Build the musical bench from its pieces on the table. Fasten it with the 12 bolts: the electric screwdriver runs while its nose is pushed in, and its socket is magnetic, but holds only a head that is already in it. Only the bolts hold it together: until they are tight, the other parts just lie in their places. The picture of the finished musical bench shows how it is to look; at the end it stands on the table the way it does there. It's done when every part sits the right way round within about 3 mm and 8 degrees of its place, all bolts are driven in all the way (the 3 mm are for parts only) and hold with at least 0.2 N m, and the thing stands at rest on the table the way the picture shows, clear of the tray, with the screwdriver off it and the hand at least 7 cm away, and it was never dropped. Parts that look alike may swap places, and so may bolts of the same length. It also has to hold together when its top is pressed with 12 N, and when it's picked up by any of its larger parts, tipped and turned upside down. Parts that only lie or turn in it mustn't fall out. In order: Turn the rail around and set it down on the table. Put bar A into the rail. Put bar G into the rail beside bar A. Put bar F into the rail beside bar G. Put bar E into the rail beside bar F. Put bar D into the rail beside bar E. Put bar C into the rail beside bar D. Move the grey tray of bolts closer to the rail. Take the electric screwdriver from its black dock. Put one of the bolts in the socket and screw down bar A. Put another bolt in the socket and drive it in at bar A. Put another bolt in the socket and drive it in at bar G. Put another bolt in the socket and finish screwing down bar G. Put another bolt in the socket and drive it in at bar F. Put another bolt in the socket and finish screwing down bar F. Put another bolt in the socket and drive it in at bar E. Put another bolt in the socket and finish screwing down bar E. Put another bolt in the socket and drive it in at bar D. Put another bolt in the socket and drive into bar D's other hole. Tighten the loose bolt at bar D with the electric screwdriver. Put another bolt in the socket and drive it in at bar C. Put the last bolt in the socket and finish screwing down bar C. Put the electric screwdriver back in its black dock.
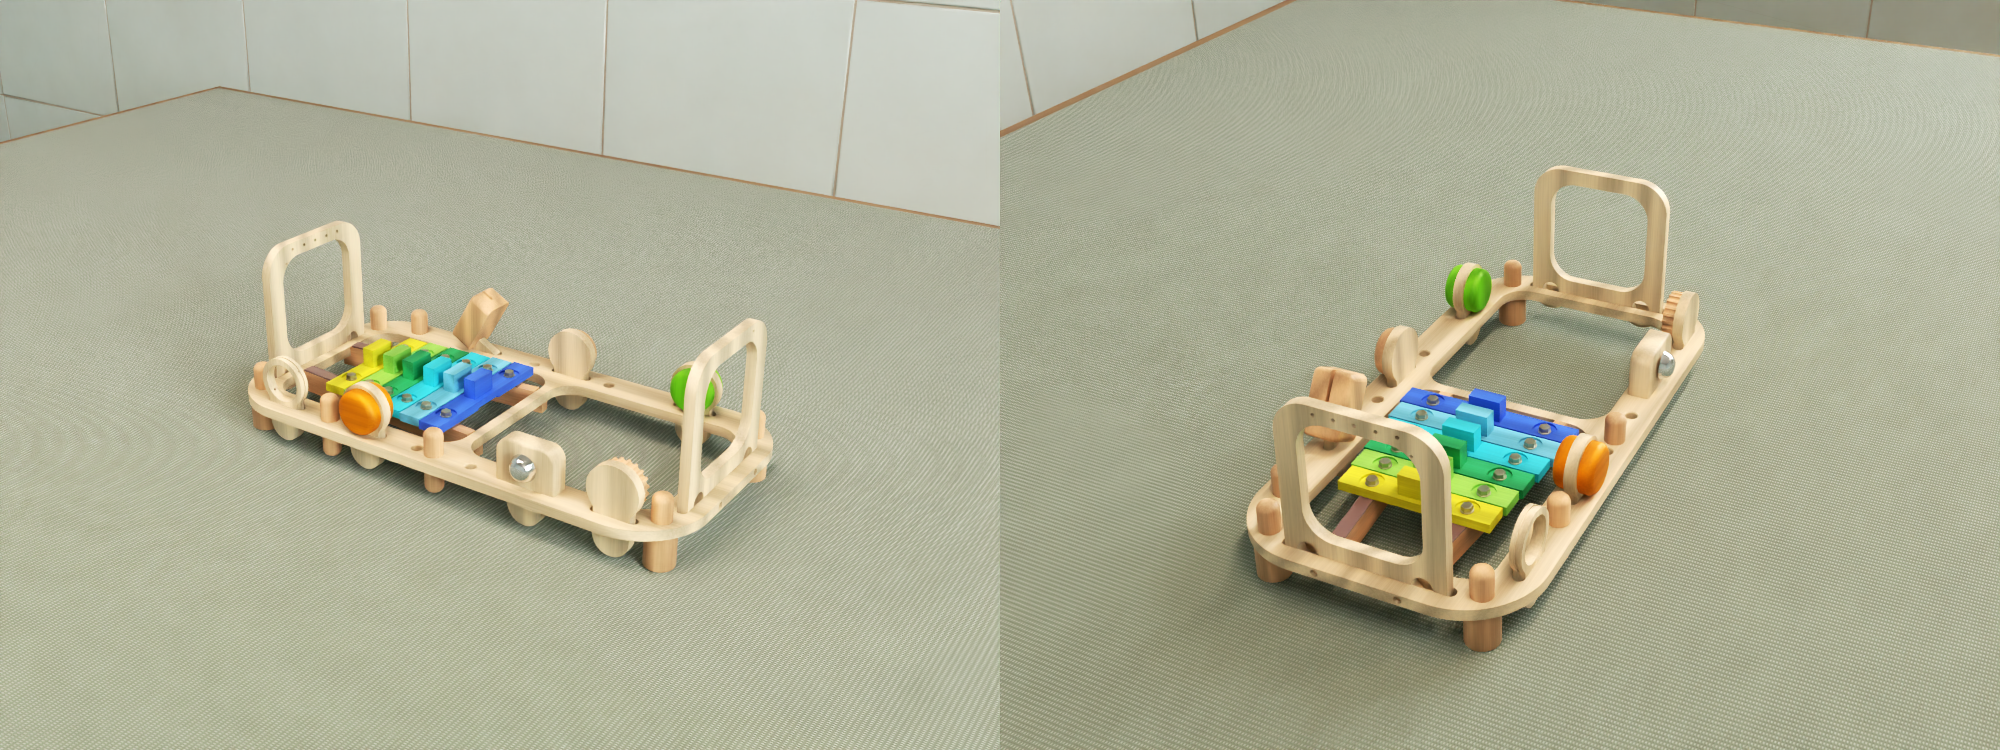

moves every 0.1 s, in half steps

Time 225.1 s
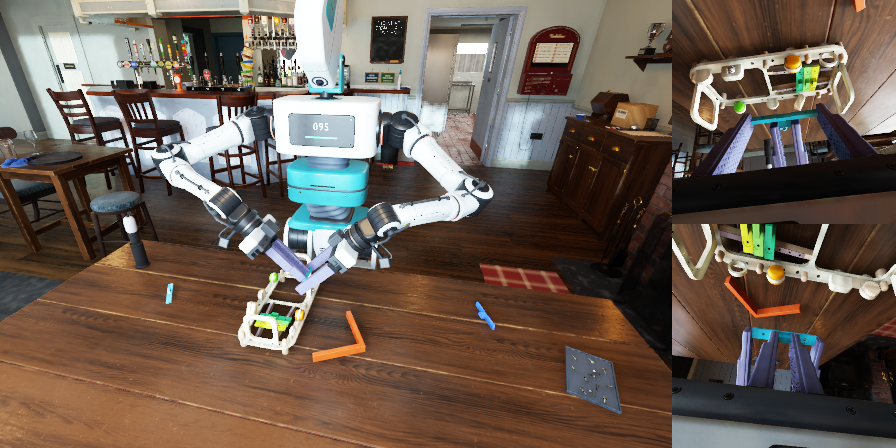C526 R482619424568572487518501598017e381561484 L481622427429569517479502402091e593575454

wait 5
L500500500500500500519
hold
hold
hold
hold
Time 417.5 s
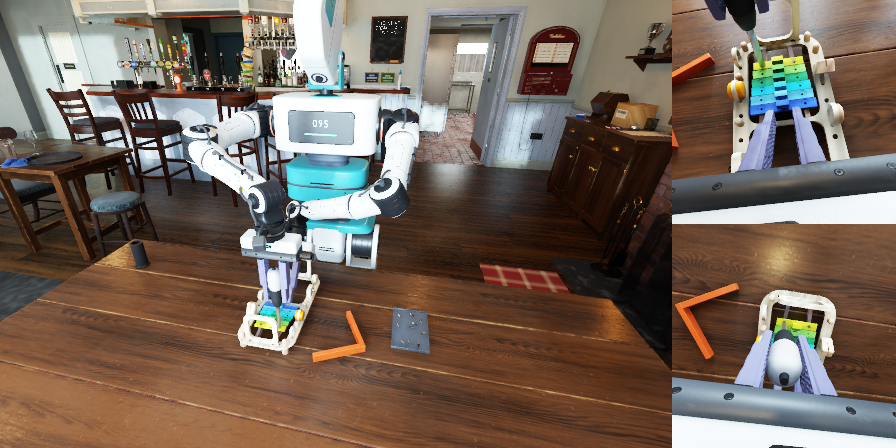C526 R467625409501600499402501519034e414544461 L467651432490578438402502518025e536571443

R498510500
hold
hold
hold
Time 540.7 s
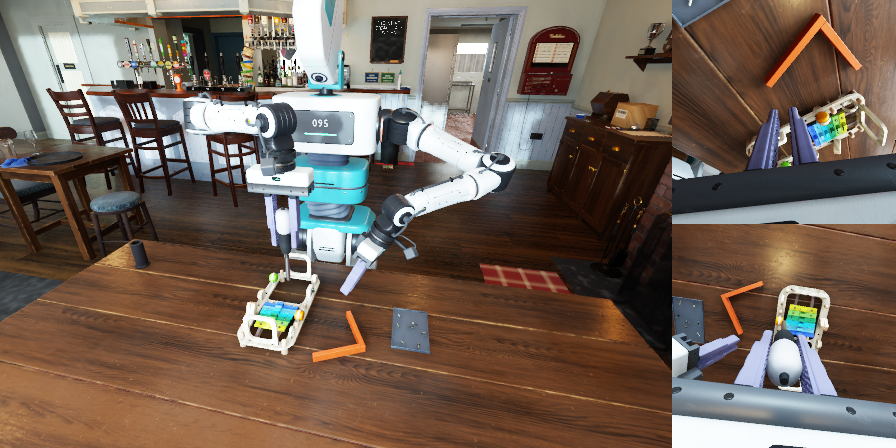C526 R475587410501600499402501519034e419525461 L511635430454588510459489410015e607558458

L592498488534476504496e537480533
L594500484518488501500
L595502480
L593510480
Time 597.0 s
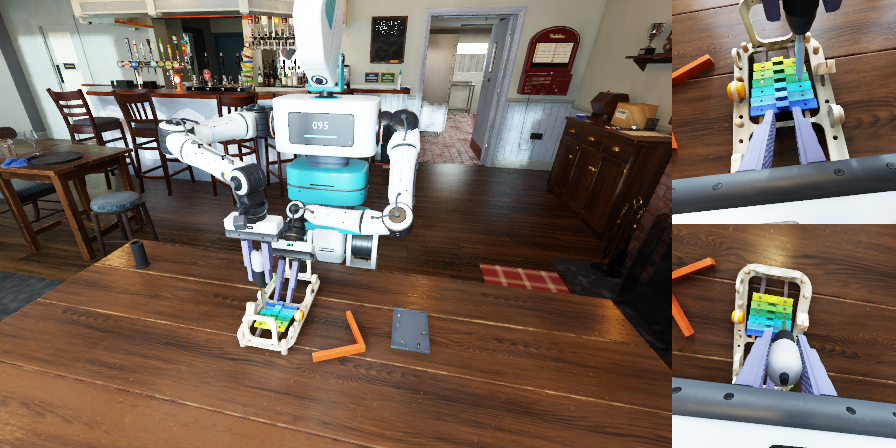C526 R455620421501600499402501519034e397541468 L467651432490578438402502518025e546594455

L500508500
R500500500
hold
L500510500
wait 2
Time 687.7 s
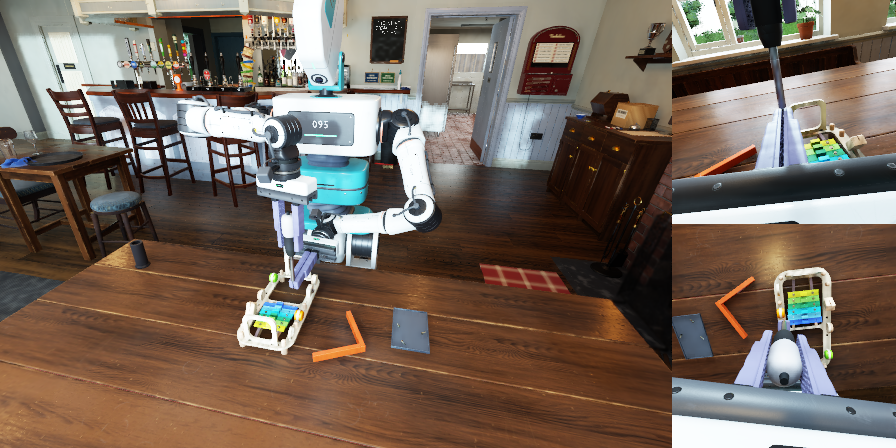C526 R476593417500600498410501544034e415527462 L478623415471520406404500529002e560585448

hold
hold
hold
hold
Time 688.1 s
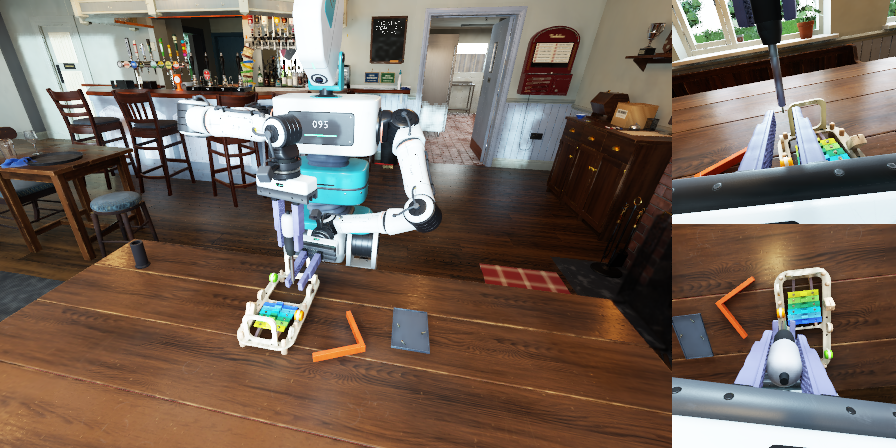C526 R476593417500600498410501544034e415527462 L478623415471520406404500529025e560585448

hold
hold
hold
hold
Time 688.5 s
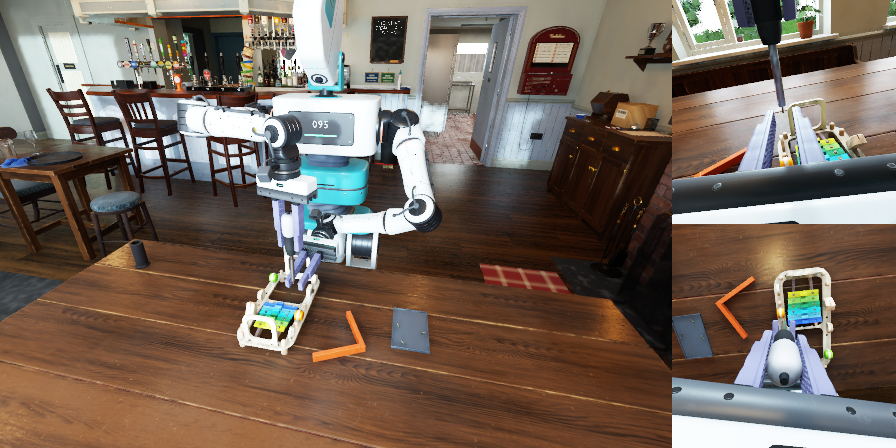C526 R476593417500600498410501544034e415527462 L478623415471520406404500529025e560585448

R496496499 L502500513502500498500
R490492496500498500500 L505498531504498499500
R477500502500492500500 L495506540519496495500
R461516515500486500500 L475522536545492488500
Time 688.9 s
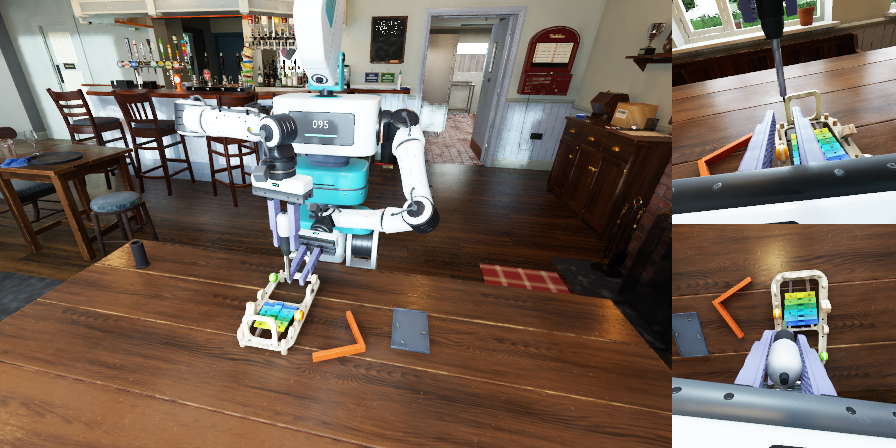C526 R473593418500600498408501540034e413527463 L477625422474532409404500527025e559586449

R443530525500480500500 L464532532560490484500
R429538532500474500500e430516528 L460536532564490483500
R436544531502476500500 L464540532557490486500
R451544524502482500500 L472544530549492488500
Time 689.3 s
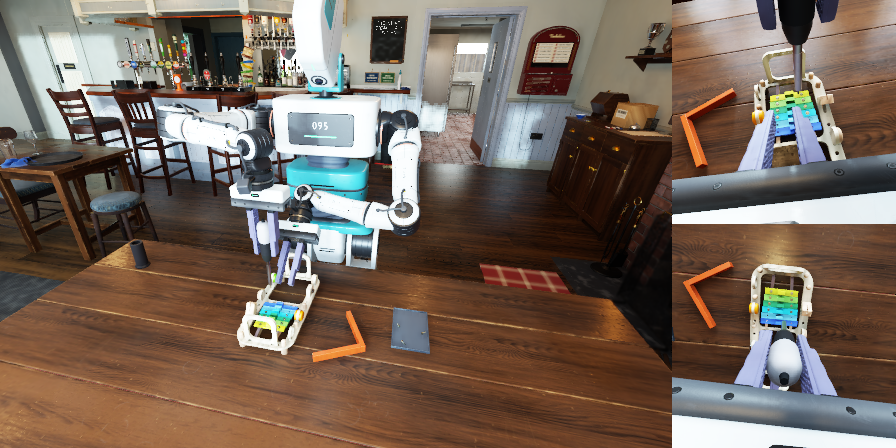C526 R459603424501600498403501523034e398531468 L469634430487572431402502520025e549589451

R469548515502488500500 L480552521532496491500
R485554505 L486558510
R496552501 L493556505502500500500
R498548500e503518496 L498548502
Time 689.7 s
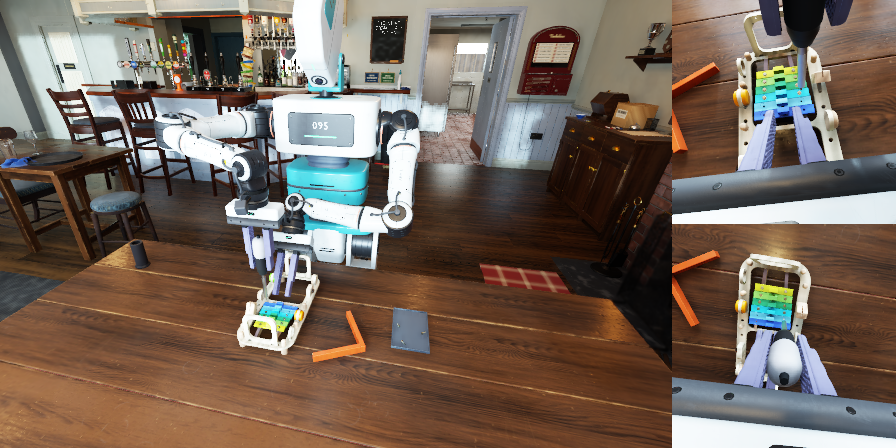C526 R456614426501600499402501519034e395537470 L467646432490578439402503519025e545592454

R500536500 L500534500
R500520498 L500520500
R500512498 L500512500
R500506500 L500506498
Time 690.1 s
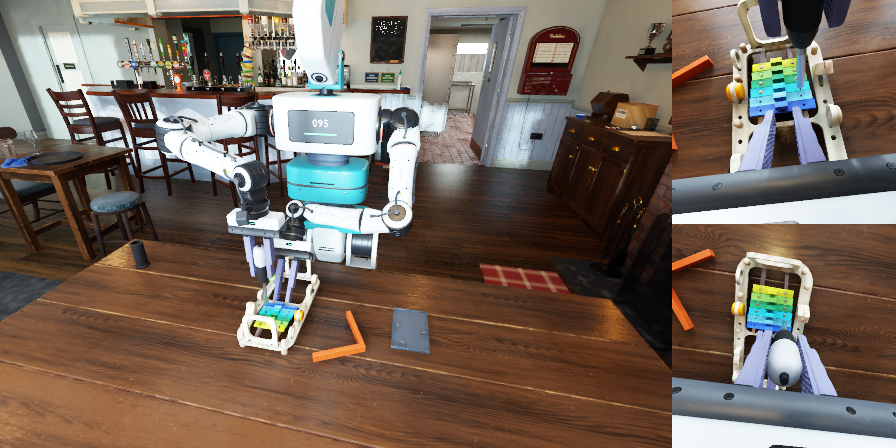C526 R456619425501600499402501519034e395540470 L467650432490578439402502519025e545592455

R500504500 L502506500
L502504500
L502504500
hold
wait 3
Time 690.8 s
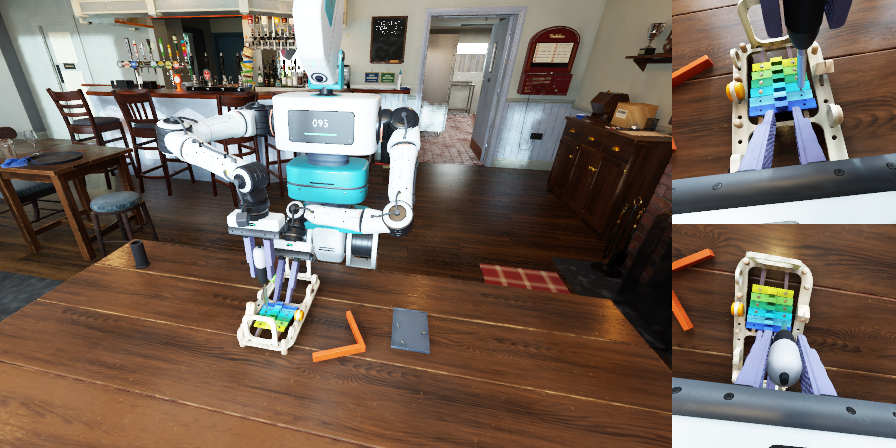C526 R456620425501600499402501520034e395540469 L467651432490578438402502519025e546592456

R500494500 L502500500
hold
L500500500
hold
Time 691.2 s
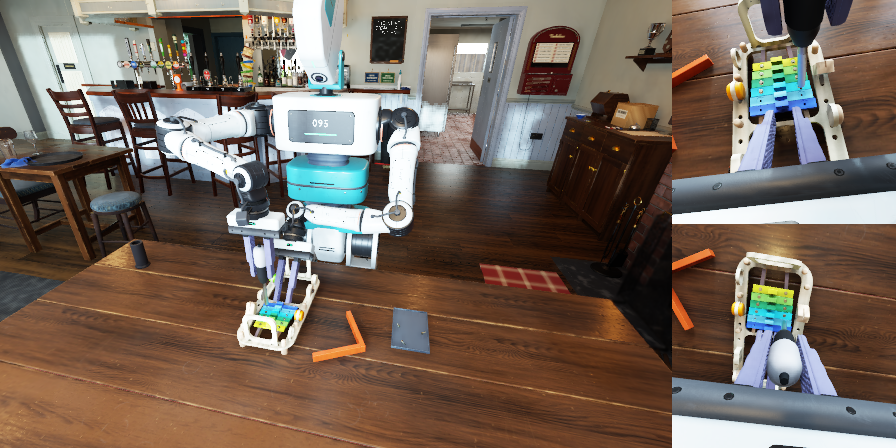C526 R456619425501600499402501519034e395540470 L467651432490578438402502519025e546592456

hold
hold
hold
hold
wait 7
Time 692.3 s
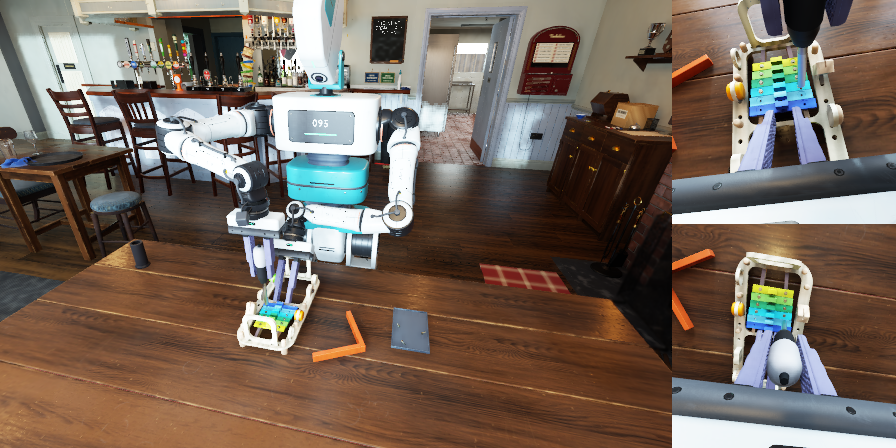C526 R456619425501600499402501520034e395540470 L467651432490578439402502519025e546592456

hold
hold
hold
hold
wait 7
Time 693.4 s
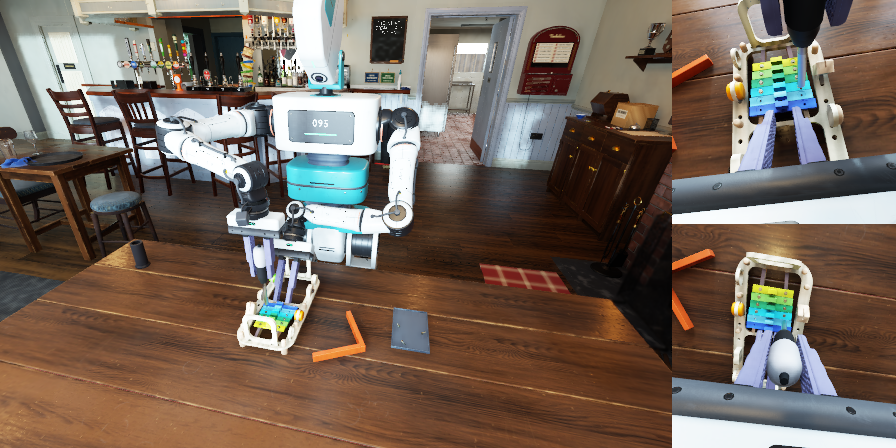C526 R456619425501600499402501520034e395540470 L467651432490578439402502519025e546592455

R502500502
R501502508
R501504508
R501504506
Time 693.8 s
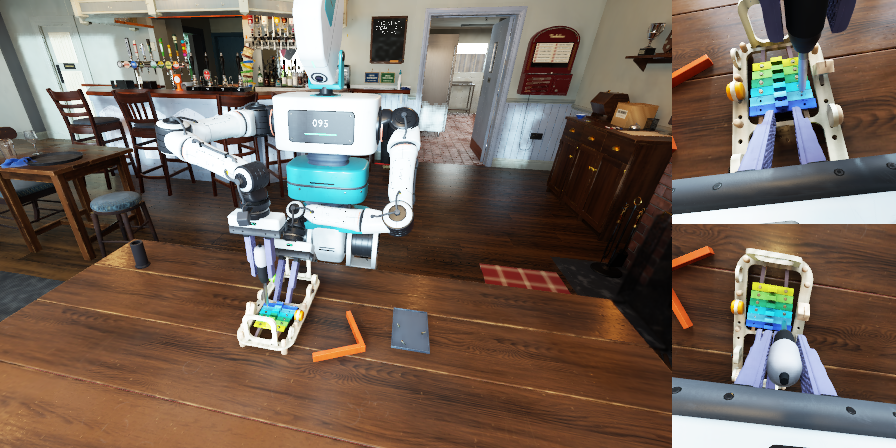C526 R456620427501600499402501520034e395540470 L467651432490578439402502519025e546592455

R501504504
R500504502
R500502500
R500502498
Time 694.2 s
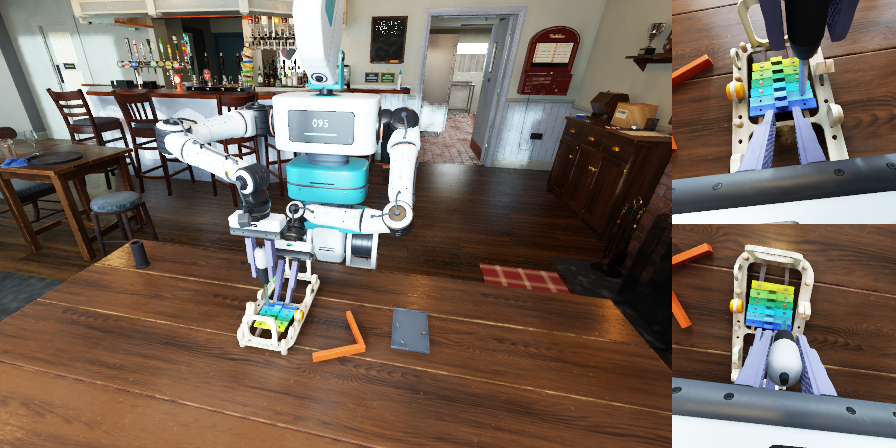C526 R456621427501600499402501520034e395541470 L467651432490578439402502519025e546592455

R500502498
hold
R500500500
hold
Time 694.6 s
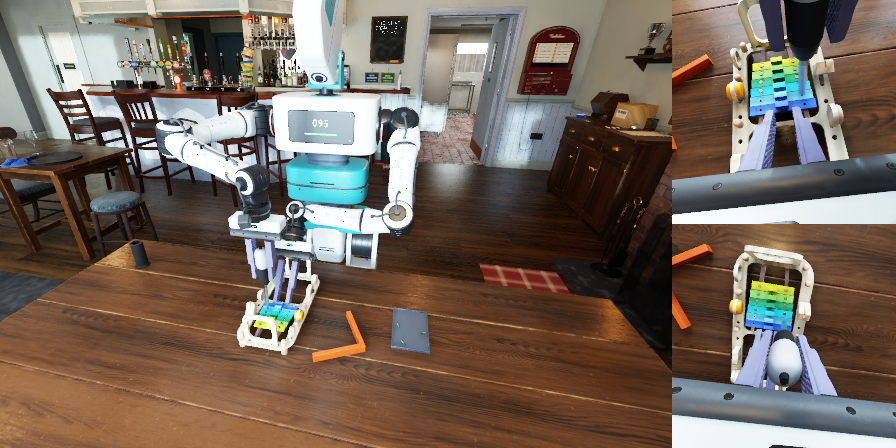C526 R456622427501600499402501520034e395541470 L467651432490578439402502519025e546592456

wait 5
R500500500
R500502500
R500504500
R500504500
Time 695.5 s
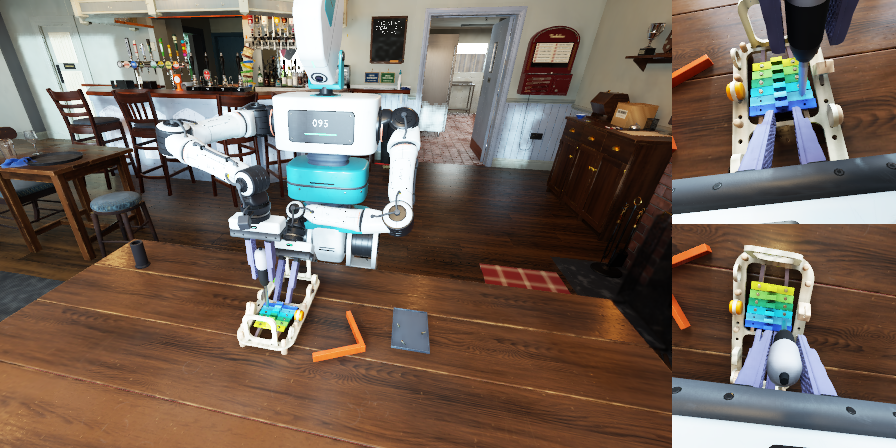C526 R456622427501600499402501520034e395541470 L467651432490578439402502519025e546592455

hold
R500502500
hold
hold
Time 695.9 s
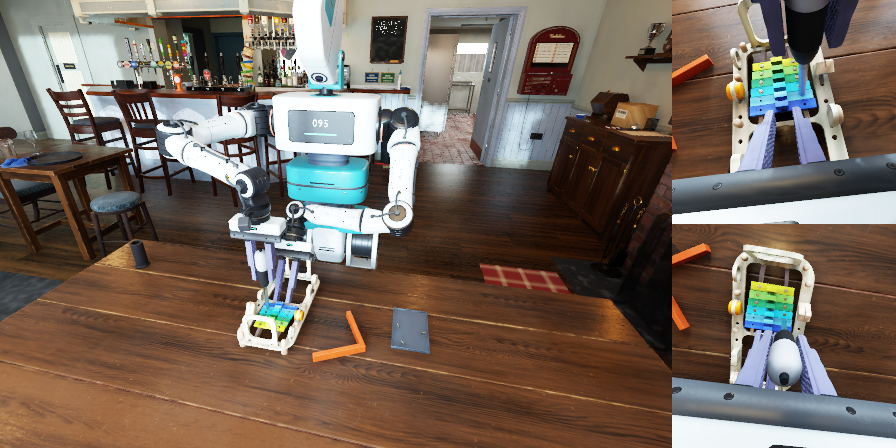C526 R456623427501600499402501520034e395542470 L467651432490578439402502519025e546592455

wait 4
R500500502
hold
R500504500
R500506500
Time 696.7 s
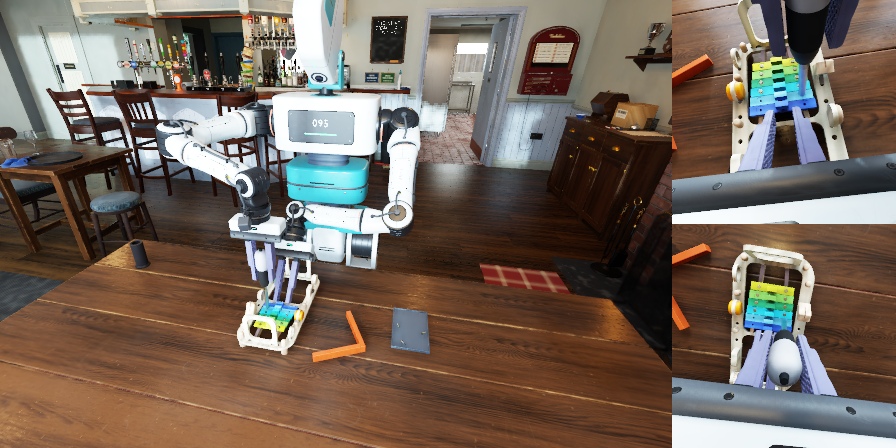C526 R456623427501600499402501520034e395542470 L467651432490578439402502519025e546592455

R500508500
R500510500
hold
R500508500
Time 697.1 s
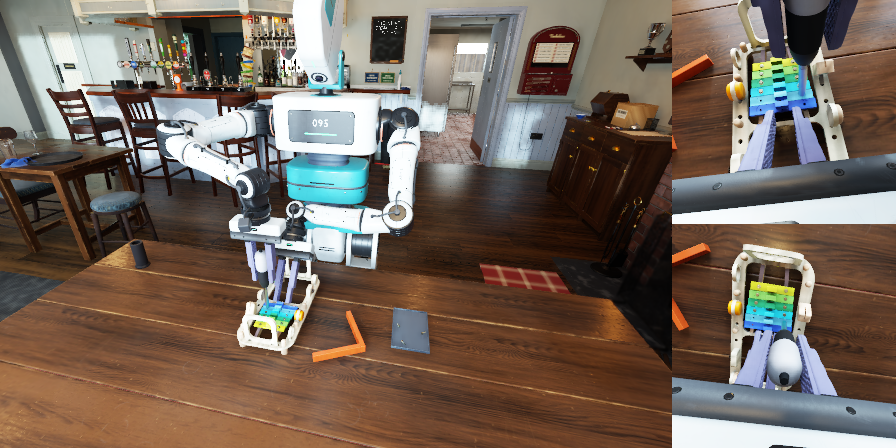C526 R456624427501600499402501520034e395542470 L467651432490578439402502519025e546592456

hold
hold
hold
R500508500
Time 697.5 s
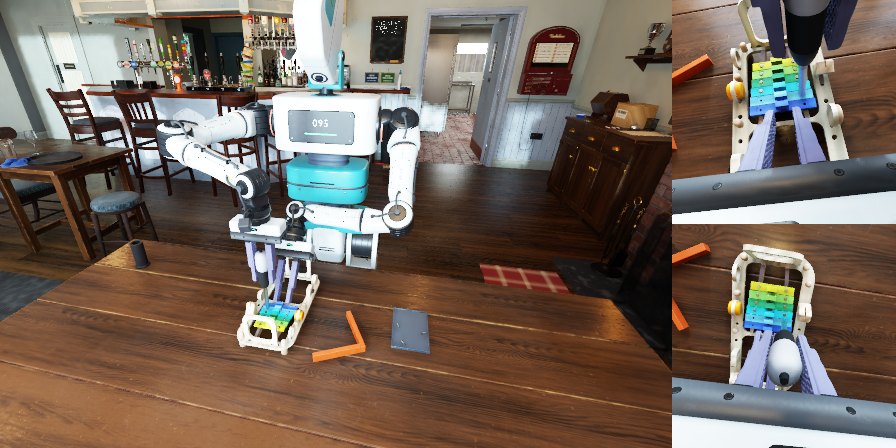C526 R456624427501600499402501519034e395542470 L467651432490578439402502519025e546592456

hold
R500508500
hold
hold
